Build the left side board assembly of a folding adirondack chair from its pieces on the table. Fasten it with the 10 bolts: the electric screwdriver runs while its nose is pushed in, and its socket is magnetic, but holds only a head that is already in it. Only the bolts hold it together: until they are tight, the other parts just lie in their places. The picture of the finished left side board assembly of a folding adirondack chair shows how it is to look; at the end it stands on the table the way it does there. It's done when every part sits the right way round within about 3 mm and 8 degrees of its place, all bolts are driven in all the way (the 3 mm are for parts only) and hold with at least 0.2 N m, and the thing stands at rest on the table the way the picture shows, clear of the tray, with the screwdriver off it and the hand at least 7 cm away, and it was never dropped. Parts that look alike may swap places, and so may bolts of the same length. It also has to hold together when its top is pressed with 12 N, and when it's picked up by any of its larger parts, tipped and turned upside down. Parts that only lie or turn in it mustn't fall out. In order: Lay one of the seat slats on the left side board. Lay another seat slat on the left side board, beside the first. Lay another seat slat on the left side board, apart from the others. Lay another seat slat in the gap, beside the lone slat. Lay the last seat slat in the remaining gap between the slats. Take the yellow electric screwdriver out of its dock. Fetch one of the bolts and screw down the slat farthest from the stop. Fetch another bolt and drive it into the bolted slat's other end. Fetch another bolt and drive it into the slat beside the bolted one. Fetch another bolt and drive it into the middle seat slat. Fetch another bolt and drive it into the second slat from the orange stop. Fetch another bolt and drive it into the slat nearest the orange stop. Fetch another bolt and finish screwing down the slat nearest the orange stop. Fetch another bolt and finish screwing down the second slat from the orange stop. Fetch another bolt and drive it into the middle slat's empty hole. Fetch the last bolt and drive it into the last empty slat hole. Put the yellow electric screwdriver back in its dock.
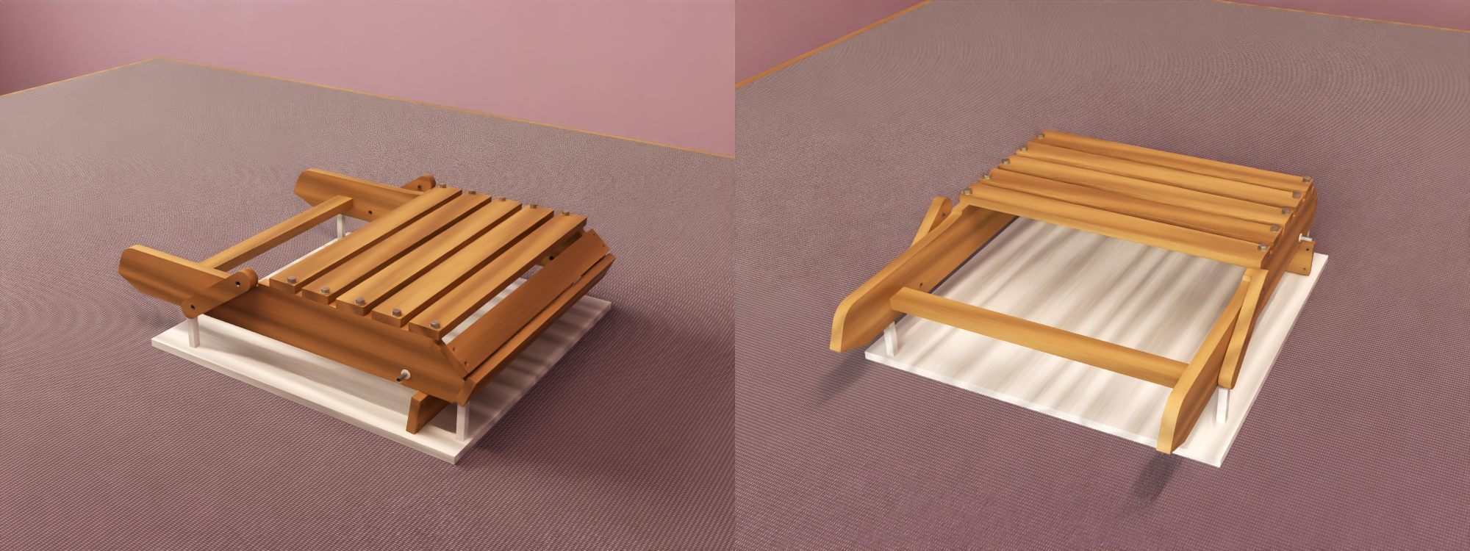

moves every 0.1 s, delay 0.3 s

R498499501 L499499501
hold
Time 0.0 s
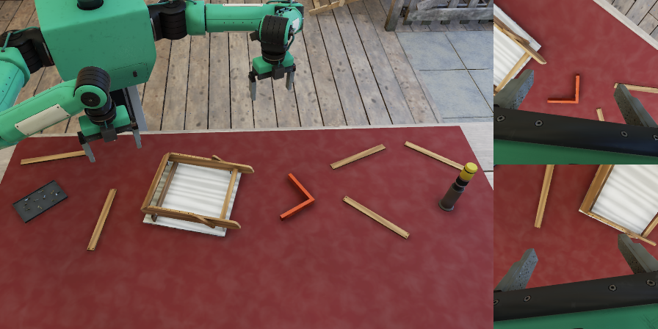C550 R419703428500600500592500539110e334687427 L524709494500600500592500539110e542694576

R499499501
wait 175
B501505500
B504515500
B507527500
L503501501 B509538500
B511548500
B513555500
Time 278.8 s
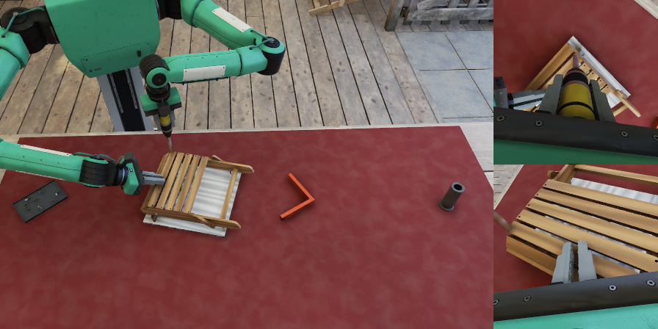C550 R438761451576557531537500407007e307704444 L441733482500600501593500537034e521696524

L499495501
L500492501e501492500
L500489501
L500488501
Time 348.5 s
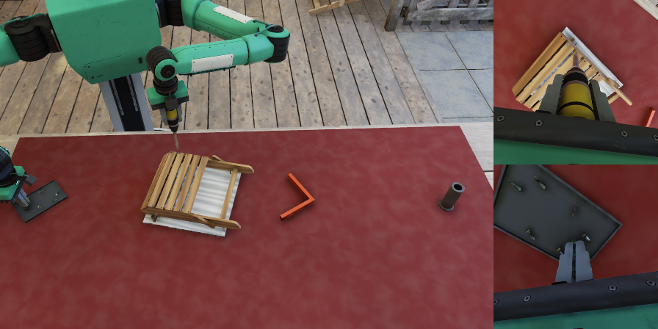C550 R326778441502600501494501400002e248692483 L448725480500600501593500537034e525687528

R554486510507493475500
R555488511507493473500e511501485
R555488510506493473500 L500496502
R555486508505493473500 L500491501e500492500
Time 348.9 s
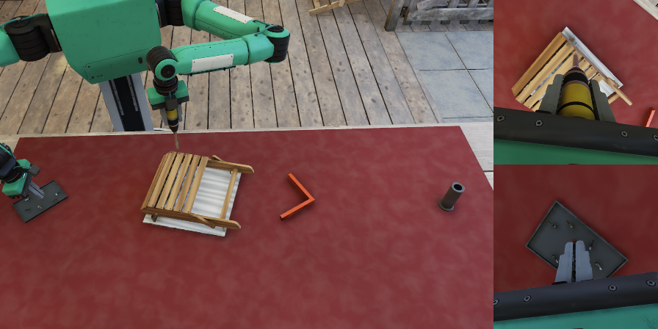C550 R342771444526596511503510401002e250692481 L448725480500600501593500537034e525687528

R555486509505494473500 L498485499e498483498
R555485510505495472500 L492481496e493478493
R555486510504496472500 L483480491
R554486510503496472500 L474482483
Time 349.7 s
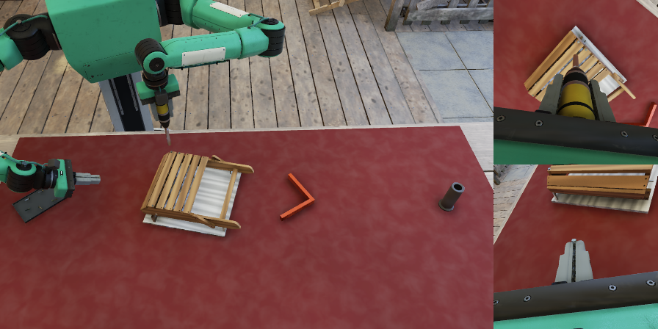C550 R390760452582546534532511406002e264703466 L441716475500600501593500537034e519678521

R527492508501500489500 L464496478
R516496507501500494500 L472502483
R509498504 L481506488
L490509494
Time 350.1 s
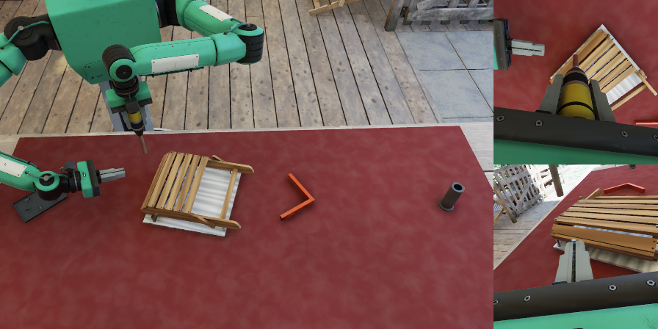C550 R410755455592516537537502407002e275719462 L423712463500600501593499537034e502674508

L497509499
L500506501
L500503502
L500500502
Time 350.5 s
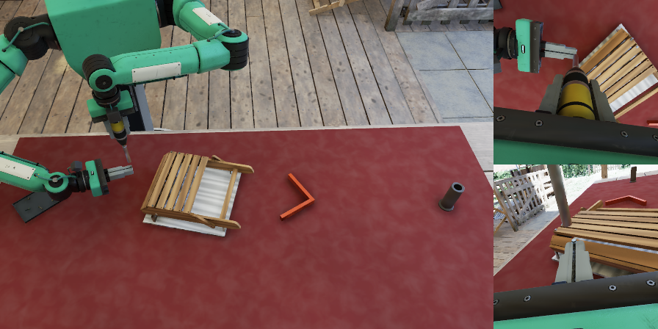C550 R414754456592510537537501407002e278723461 L414715456500600501593500537034e493675502

hold
hold
hold
hold
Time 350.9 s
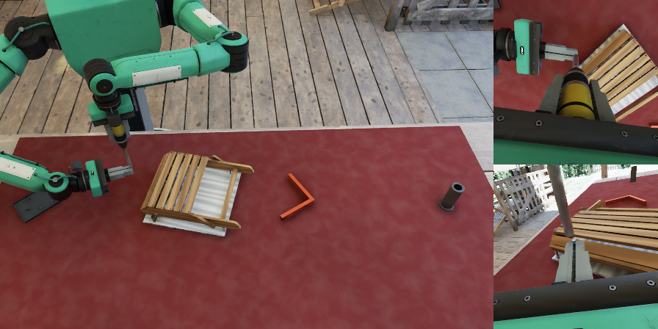C550 R414754456592510537537501407002e278723461 L413718456500600501593500537034e493676502

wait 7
L501499501
L502499500
L502499499
L501499500
hold
hold
hold
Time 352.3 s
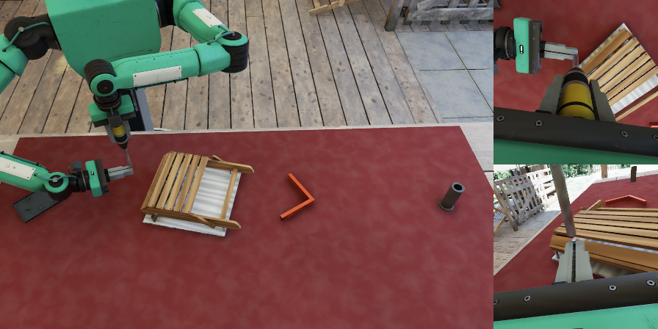C550 R414754456592510537537501407002e278723461 L414718456500600501593500537034e493676502

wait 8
L501500502
L501503502
L501504501
L500502501
L500501502
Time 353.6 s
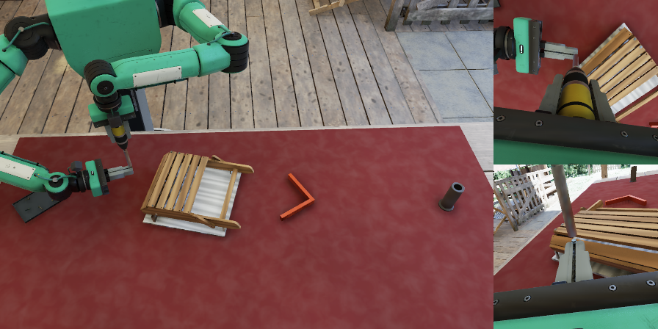C550 R414754456592510537537501407002e278723461 L414718456500600501593500537034e493676502

L501502502
L501504502
L501505501
L501504501
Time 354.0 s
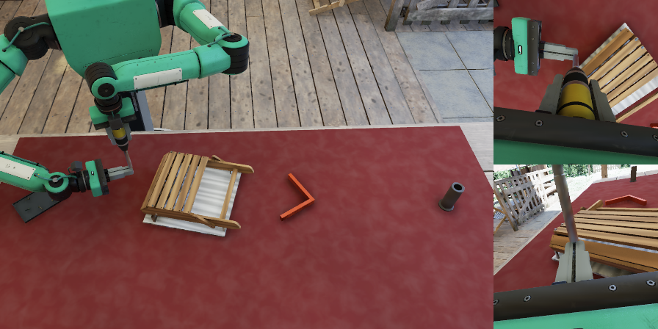C550 R414755456592510537537501407002e278723461 L414720456500600501593500537034e494677502

hold
L501503502
hold
L500502501
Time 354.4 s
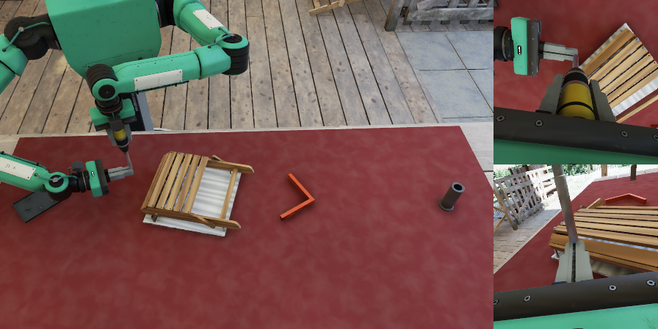C550 R414755456592511537537501407002e278723461 L414721456500600501593500537034e494678502

hold
L500503501
hold
L500503501
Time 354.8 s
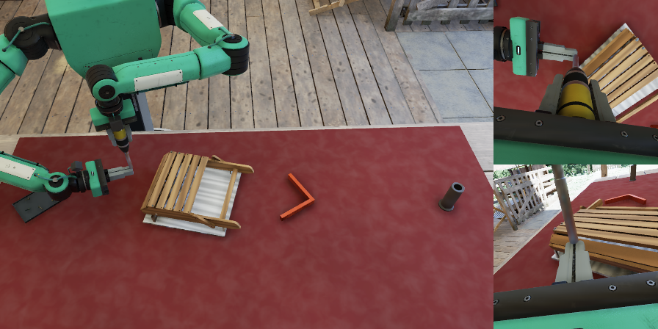C550 R414755456592511537537501407002e278723461 L414722456500600501593500537034e494678502

hold
L500500502
L500496502
L500496501
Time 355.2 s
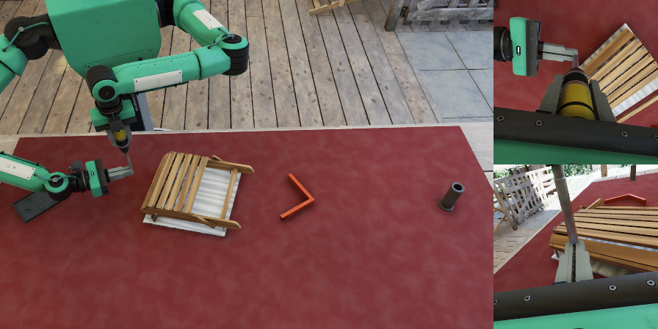C550 R414755456592511537537501407002e278723461 L414722456500600501593500537034e493678502

hold
hold
hold
L500499502
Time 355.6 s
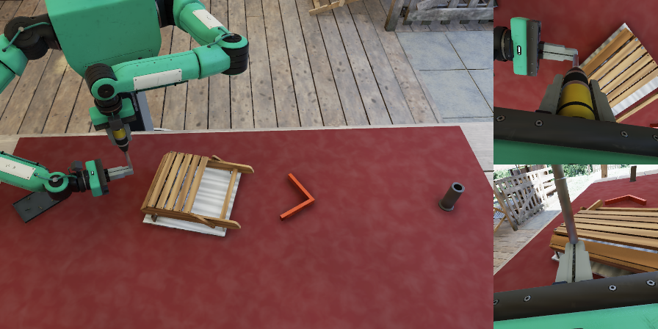C550 R414754456592511537537501407001e278723461 L414721456500600501593499537034e493678502

hold
R501499502500500500515
hold
hold
R500499501
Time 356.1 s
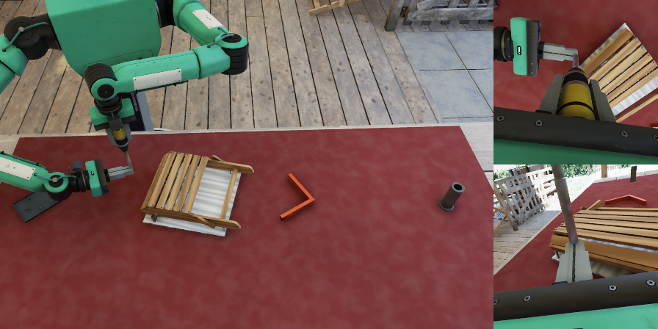C550 R414754456592510537537501407001e278723461 L414721456500600501593499537034e493678502

L501496501
L501492501
L501488502
L501487502
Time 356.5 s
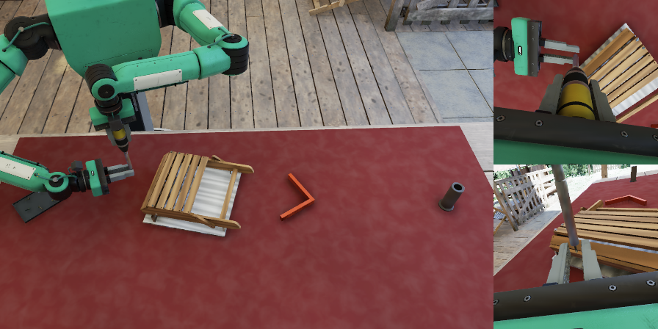C550 R414754456592510537537501407016e278723461 L414721456500600501593500537034e493678502

L501490501
L500495501
hold
hold
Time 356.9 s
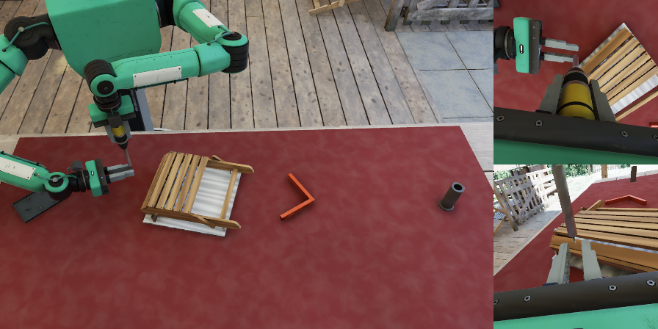C550 R414754456592510537537501407016e278723461 L414717456500600501593500537034e493676502

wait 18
L502498503
L506498505
R502499501499500500500 L513498509
R506498500498499502500 L522498514
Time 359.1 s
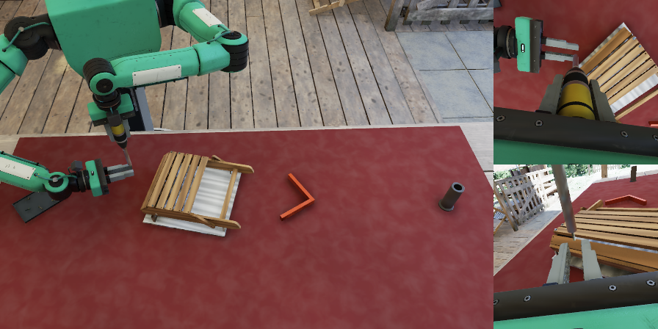C550 R414754456592510537537501407016e278723461 L414717455500600501593500537034e493676502

R512496499497498504493 L531498518
R521496497496497507500 L539499523
R529496495494496510500 L543501526
R536495494493494513500 L545502526
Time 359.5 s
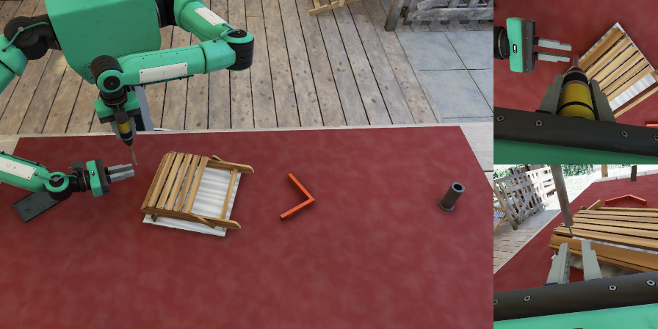C550 R415754456592512538538500407016e279723460 L419717459500600500593500537034e499676505

R539497493492493514500e552463468 L544504524e535504534
R541500493491492515500 L541507522
R540502492492492515500 L536509520
R535505493493492513500 L527509516
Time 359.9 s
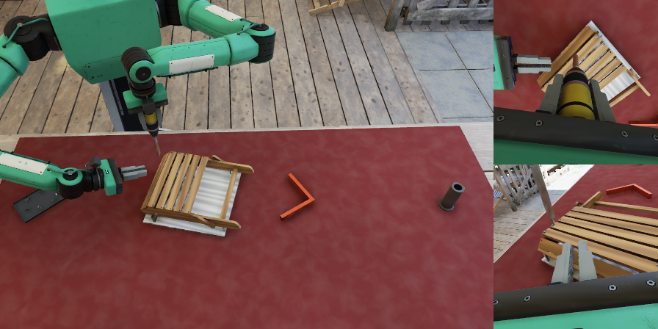C550 R427753453586528542544499410008e292714450 L437718469500600500593500537034e515679518

R529509494494493510500 L517509511
R520512496496495507500 L508507506
R512513498498497505500 L502504503
R505511499 L499501501
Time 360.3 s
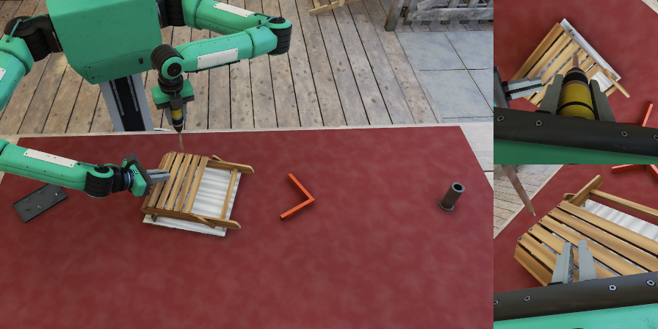C550 R445754450572550548556499417008e317700440 L453722477499600500593500537034e527682531

R501508500499500501500
R499505501
R499502501
R499502501
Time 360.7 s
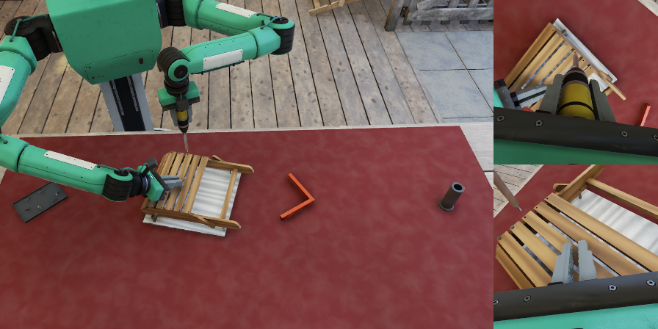C550 R451760448565557550560501420008e329699439 L456725478500600501593500537034e529683533

hold
hold
hold
hold
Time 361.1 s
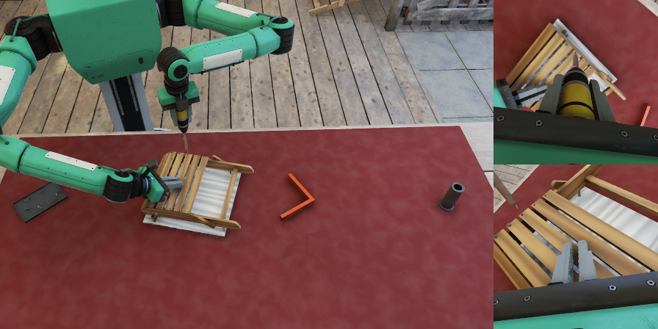C550 R451761448565557549560501420008e329700439 L456725478500600501593500537034e529683533

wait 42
L499499501
L499501502
L499504502
L500504501
L500504501
L499504501
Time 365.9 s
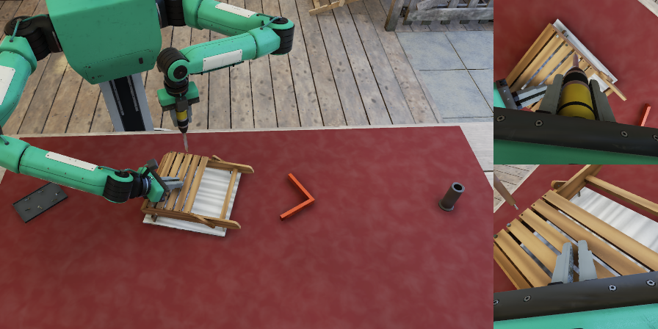C550 R451761448565557549560501420008e329700439 L455726479500600501593500537034e529684533

L499503501
L499503501
L500504501
L500505501
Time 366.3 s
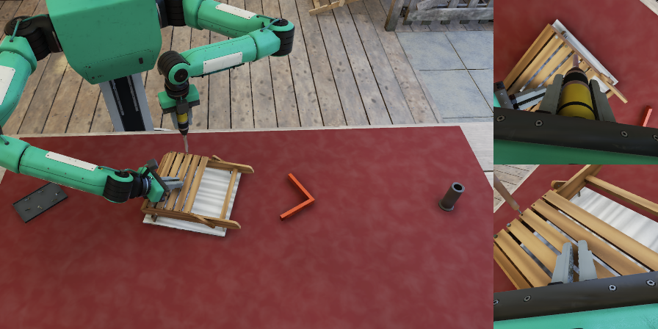C550 R451761448565557549560501420008e329700439 L455728479500600501593500537034e529685534

hold
hold
hold
L500503501
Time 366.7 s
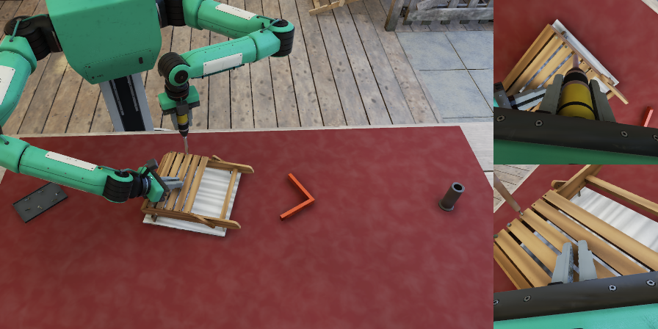C550 R451761448565557549560501420008e329700439 L455729479500600500593500537034e529686534

L500501501
L500501501
L500502501
L500503501
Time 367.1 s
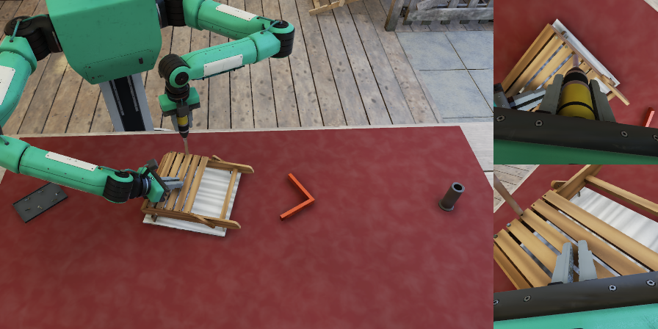C550 R451761448565557549560501420008e329700439 L455731479499600500593501537034e529687534

L500503501
L500503502
hold
L500503502
L499503501
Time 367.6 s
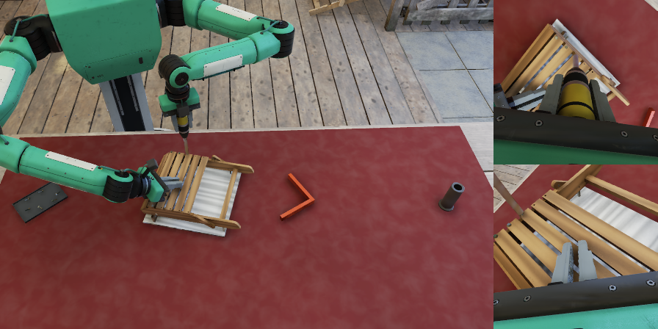C550 R451761448565557549560501420008e329700439 L455731479499600500593501537034e529687534

L499503501
L499503501
L500503500
L500504500
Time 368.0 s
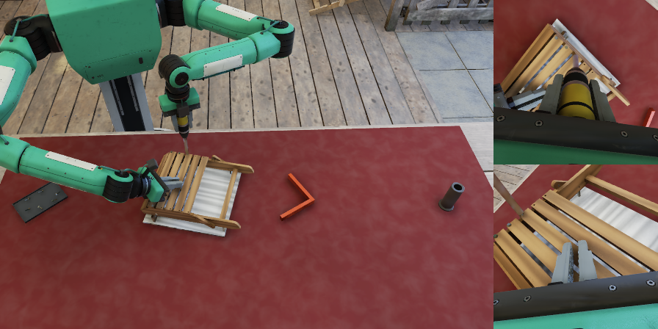C550 R451761448565557549560501420008e329700439 L455731479500600500593500537034e529687534

hold
L500503501
hold
hold
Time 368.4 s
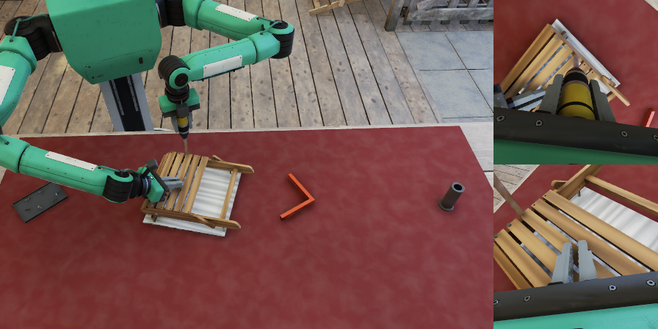C550 R451761448565557549560501420008e329700439 L455732479500600500593500537034e529687534

hold
hold
Le495540495
hold
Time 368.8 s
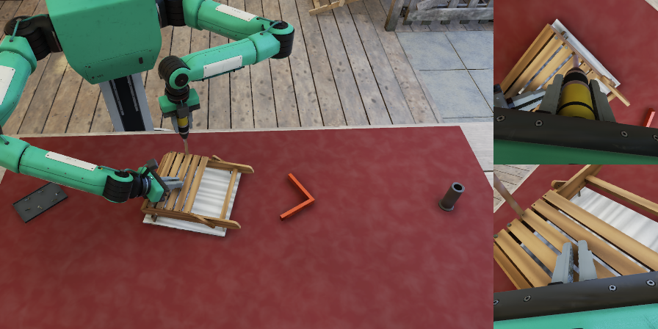C550 R451761448565557549560501420008e329700439 L455732479500600500593500537034e529687534

hold
L501503501
hold
L500503501
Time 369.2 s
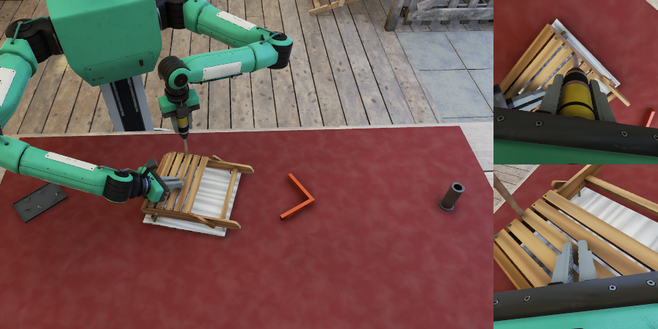C550 R451761448566557549560501420008e329701439 L455732479500600500593500537034e528697532

hold
hold
L500504501
hold
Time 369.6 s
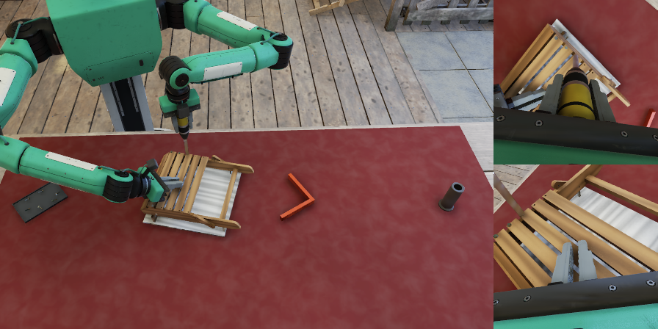C550 R451761448565557549560501420008e329701439 L455732479499600500593501537034e528697533

hold
hold
hold
hold
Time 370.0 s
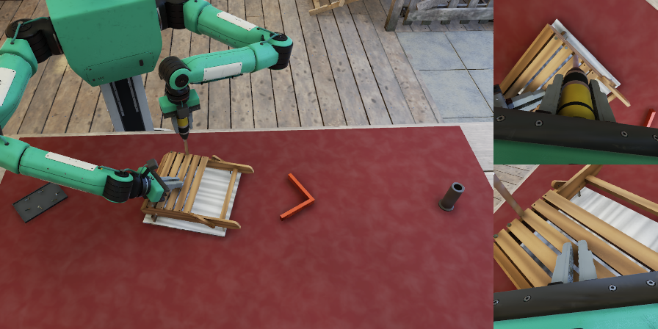C550 R451761448565557549560501420008e329701439 L455732479500600500593500537034e528697532

L500504501
hold
hold
hold
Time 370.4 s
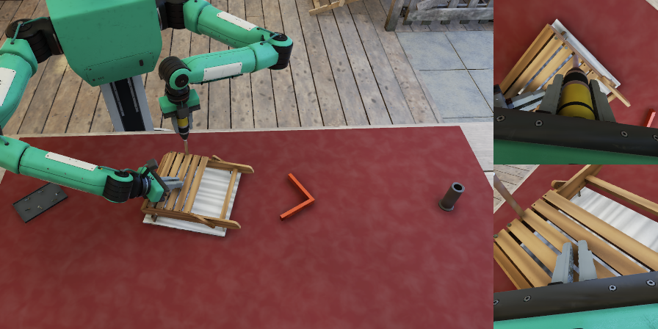C550 R451761448565557549560501420008e329701439 L455732479500600500593500537034e528697532

hold
hold
L500504501
hold
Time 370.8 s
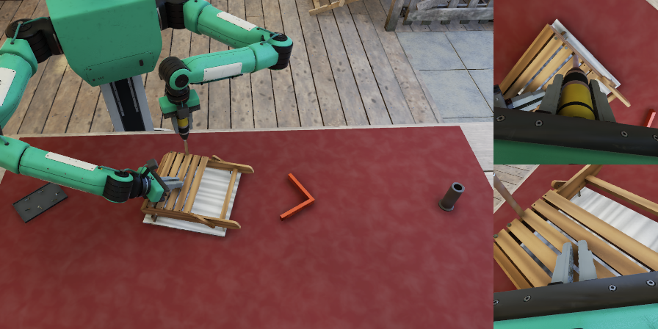C550 R451761448565557549560501420008e329701439 L455733479500600500593500537034e528697532

hold
hold
hold
hold
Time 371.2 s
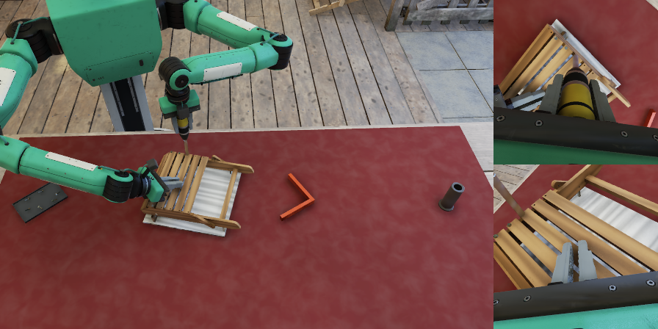C550 R451761448565557549560501420008e329701439 L455733479500600500593500537034e528698533

L500504501
hold
hold
hold
